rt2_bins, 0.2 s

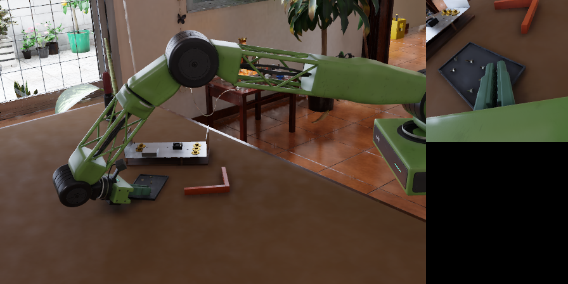R 870 63 11, -75 -54 -38, -58 81 0, 5. Base. Camera 608 1386 725, 5 -92 -39, -100 -4 -4

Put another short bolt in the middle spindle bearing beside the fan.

0 127 129 132 128 128 128 255 128 128 128
